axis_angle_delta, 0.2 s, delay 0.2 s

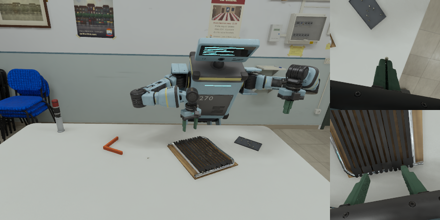R 357 -194 126, -2 1 -100, 40 -91 -2, 64. L 438 299 276, 0 0 -100, 0 100 0, 2. Base. Camera 1355 -376 654, -92 3 -38, 2 100 2

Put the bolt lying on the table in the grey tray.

right position: 0.9 -2.1 -0.9; rotation: -0.01 0.00 -1.00 6.7; gripper: 0.9
left position: 0.0 0.0 0.0; gripper: 0.0
base: 0.0 0.0 0.0
